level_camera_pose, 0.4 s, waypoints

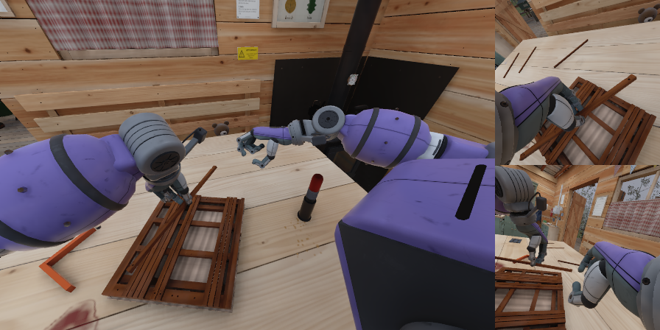R 0 281 373, -54 83 -16, -79 -43 44, 12, tips 17 28 106, 18 66 107, 6 44 74, -10 40 66. L -162 337 278, 28 96 1, 82 -23 -52, 7, tips 16 -36 124, 23 -59 125, 6 -58 125, -10 -43 56. Base. Head -37 39. Camera 513, 0 62 78, 100 0 0
R500570343446583484421457544012t500500500i500500500m500500500r500500500 L460584320528596501582477448007t500500500i500500500m500500500r500500500 B500500500 E500500

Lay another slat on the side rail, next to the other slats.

R500570343446583484421457544013m500499500 L460592319492600502598508480000t500492498i499505498m500505498r500501501
